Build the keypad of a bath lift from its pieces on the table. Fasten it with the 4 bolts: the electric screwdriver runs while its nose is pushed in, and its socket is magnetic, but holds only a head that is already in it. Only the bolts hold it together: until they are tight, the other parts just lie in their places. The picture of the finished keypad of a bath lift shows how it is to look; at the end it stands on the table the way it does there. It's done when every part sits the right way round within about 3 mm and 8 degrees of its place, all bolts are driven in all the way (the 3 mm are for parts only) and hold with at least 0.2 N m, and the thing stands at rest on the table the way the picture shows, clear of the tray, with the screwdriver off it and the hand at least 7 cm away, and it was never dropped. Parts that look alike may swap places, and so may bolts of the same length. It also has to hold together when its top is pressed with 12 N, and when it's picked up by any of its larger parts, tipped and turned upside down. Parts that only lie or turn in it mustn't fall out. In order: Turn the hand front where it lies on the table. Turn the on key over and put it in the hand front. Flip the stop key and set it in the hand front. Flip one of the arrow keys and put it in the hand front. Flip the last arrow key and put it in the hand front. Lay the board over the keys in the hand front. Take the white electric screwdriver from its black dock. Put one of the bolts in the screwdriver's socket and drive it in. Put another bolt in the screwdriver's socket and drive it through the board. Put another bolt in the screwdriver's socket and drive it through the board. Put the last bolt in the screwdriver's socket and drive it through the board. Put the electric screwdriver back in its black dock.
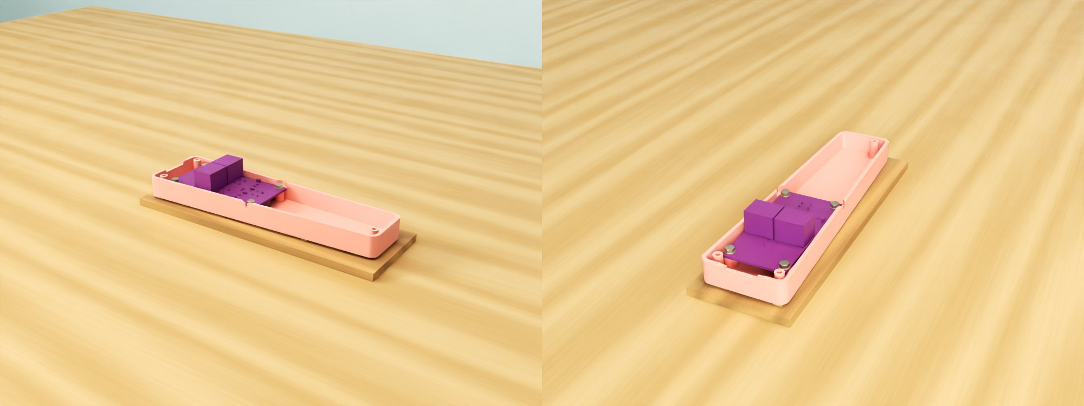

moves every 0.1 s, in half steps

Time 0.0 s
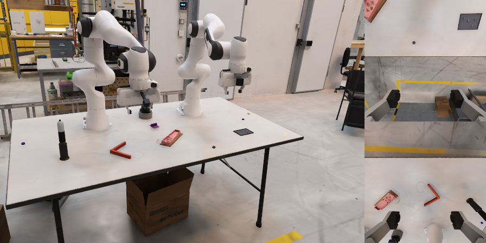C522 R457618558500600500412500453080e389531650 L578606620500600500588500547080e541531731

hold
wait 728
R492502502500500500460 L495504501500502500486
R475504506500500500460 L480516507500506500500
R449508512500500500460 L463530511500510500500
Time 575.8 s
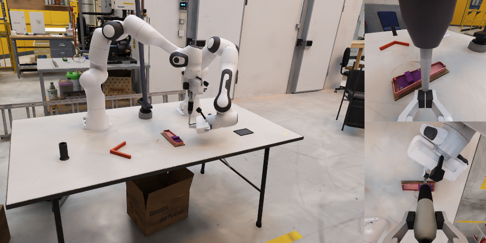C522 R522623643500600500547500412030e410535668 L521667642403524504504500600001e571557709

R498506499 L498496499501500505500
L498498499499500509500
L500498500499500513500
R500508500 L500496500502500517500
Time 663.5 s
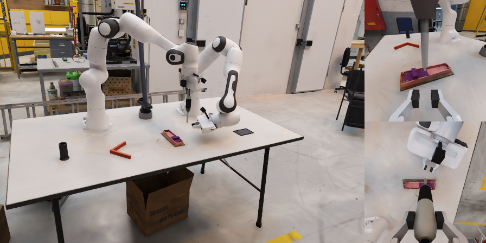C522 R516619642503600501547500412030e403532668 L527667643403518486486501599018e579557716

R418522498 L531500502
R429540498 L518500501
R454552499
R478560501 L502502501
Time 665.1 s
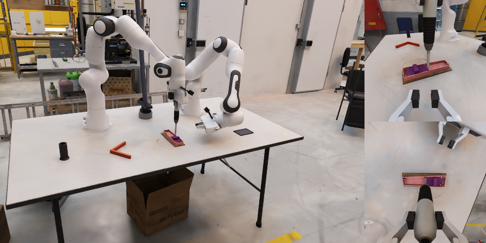C522 R501638642503600501547500412030e399530668 L532667643403518486486501599018e580558717

hold
hold
hold
hold
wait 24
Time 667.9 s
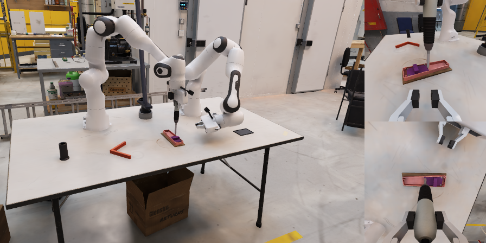C522 R501638642503600501547500412030e399530668 L532667643403518486486501599018e580558717

hold
hold
hold
hold
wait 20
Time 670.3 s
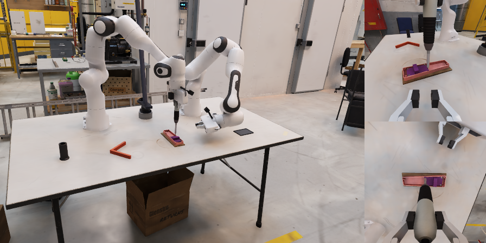C522 R501638642503600501547500412030e399530668 L532667643403518486486501599018e580558717

hold
hold
hold
hold
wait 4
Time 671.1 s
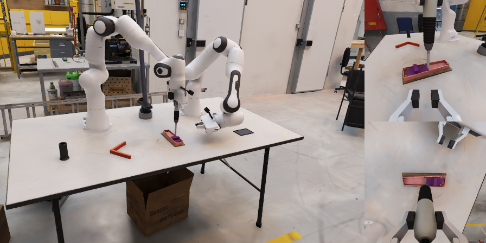C522 R501638642503600501547500412030e399530668 L532667643403518486486501599018e580558717

hold
hold
hold
hold
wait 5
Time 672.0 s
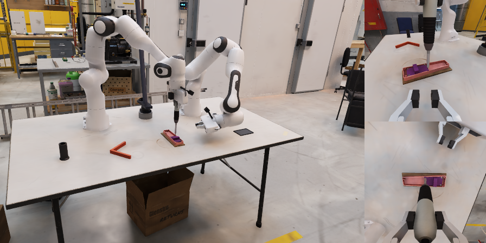C522 R501638642503600501547500412030e399530668 L532667643403518486486501599018e580558717

hold
hold
hold
hold
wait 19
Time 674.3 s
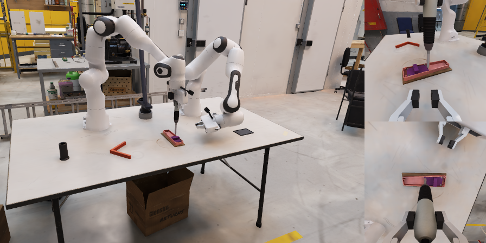C522 R501638642503600501547500412030e399530668 L532667643403518486486501599018e580558717

hold
hold
hold
hold
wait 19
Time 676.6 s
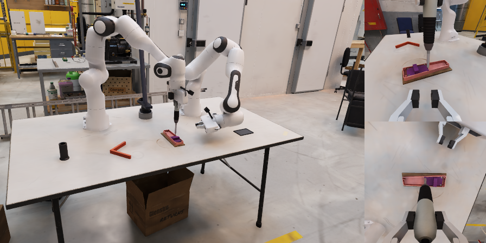C522 R501638642503600501547500412030e399530668 L532667643403518486486501599018e580558717

hold
hold
hold
hold
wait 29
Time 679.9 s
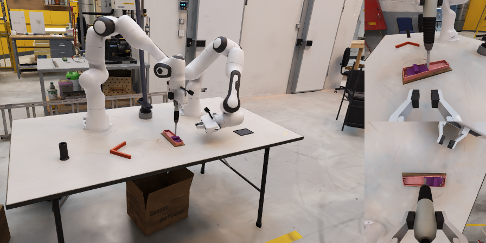C522 R501638642503600501547500412030e399530668 L532667643403518486486501599018e580558717

hold
hold
hold
hold
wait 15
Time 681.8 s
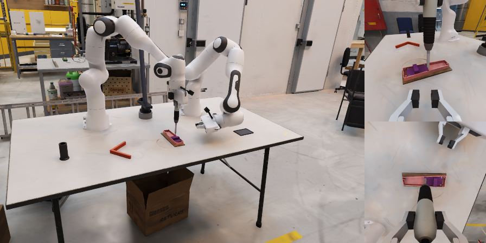C522 R501638642503600501547500412030e399530668 L532667643403518486486501599018e580558717

hold
hold
hold
hold
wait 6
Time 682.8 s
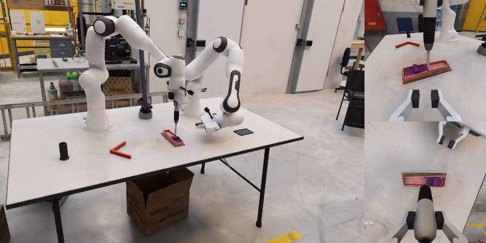C522 R501638642503600501547500412030e399530668 L532667643403518486486501599018e580558717

hold
hold
hold
hold
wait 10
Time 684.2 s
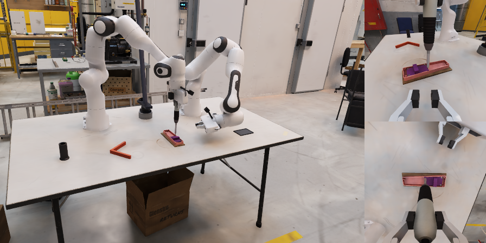C522 R501638642503600501547500412030e399530668 L532667643403518486486501599018e580558717

hold
hold
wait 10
R500502500
R500510500
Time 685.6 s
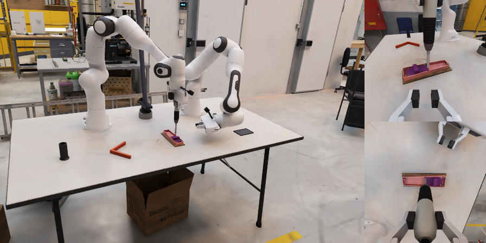C522 R501638642503600501547500412030e399530668 L532667643403518486486501599018e580558717

R499514502
R500510500
R500504500
R500504500
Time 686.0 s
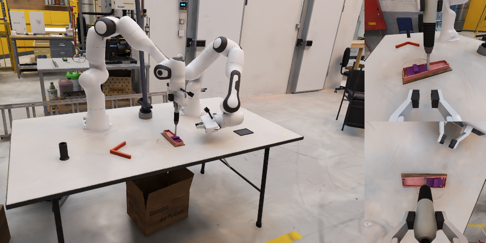C522 R501641642503600501547500412030e400530668 L532667643403518486486501599018e580558717

R500504500
hold
hold
hold
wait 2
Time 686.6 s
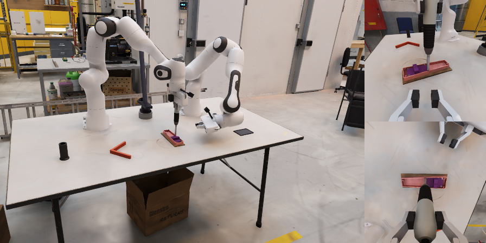C522 R501641642503600501547500412030e401531668 L532667643403518486486501599018e580558717

hold
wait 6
L500500500500500500488
R500502500 L488502493500502496500
R500506500 L472504484501506491500
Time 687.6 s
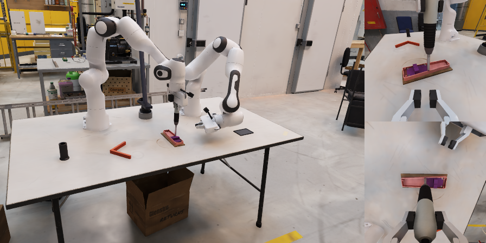C522 R501642642503600501547500412030e401531668 L530667642403520487487501599005e580557717

R500506500 L450506471500512484500
R500506500 L434510461502518478500
R498508499 L423516457503520476500
R498510499 L426522456503518476500
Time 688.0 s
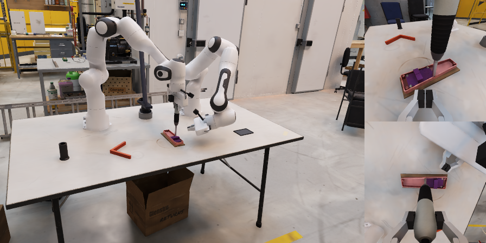C522 R502642642503600501547500412030e401531668 L519669636405533498498500600002e572557709

L438528468501512482500
R500508500 L447532483499506490500
R500508500 L459530495
L464520502
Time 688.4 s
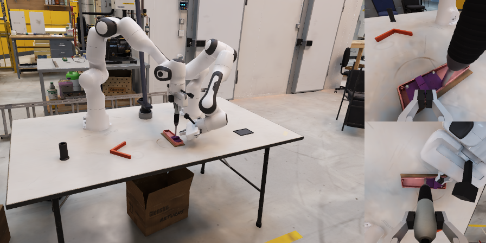C522 R502642642503600502547500412030e402531668 L507676631409540504505500600002e567561702

L477514503
R498508499 L489512503
L500510500
R498510499 L501506498
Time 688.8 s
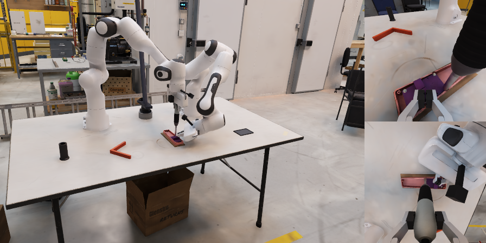C522 R502642642503600502547500412030e402531668 L505678631409540504504500600002e567563701

L501506498501500498500
L500506500
hold
R499510502
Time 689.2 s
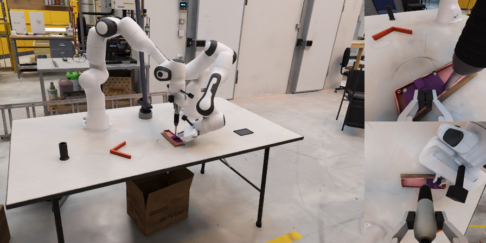C522 R502643642503600502547500412030e402531668 L505679631409541504504500600002e567563700

hold
hold
hold
hold
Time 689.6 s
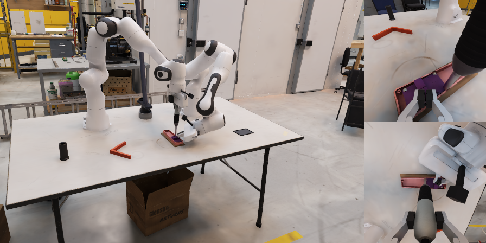C522 R502643642503600501547500412030e402531668 L505679631409541504504500600002e567563700

R498510499
hold
hold
hold
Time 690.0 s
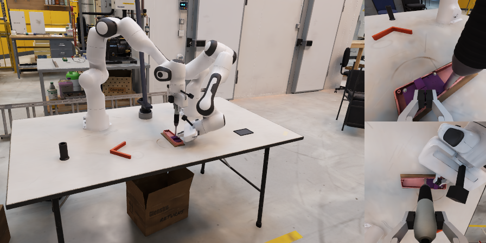C522 R502643642503600502547500412030e402531668 L505679631409541504504500600002e567563700

hold
hold
R500510500
hold
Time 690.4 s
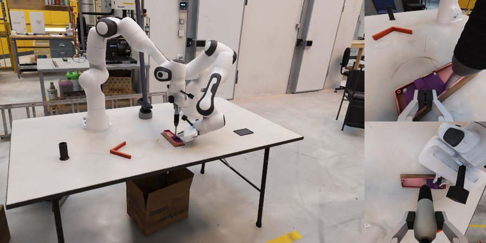C522 R502643642502600502547500412030e402531668 L505679631409541504504500600002e567563700

hold
hold
R500510500
hold
